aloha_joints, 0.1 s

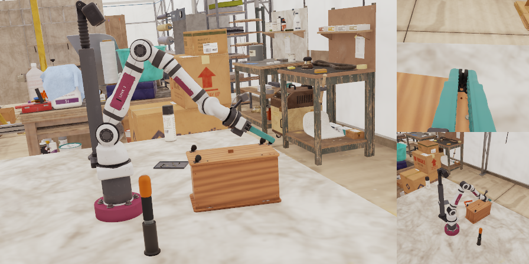R joints 19 22 118 141 22 19, 524 -135 225, 82 -10 -56, -11 -99 2, 11. Camera -60 -1504 608, 23 95 -22, 96 -25 -8
[0.334, 0.386, 2.061, 2.466, 0.381, 0.327, 0.13]

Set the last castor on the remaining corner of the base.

[0.345, 0.410, 2.069, 2.521, 0.427, 0.255, 0.00]
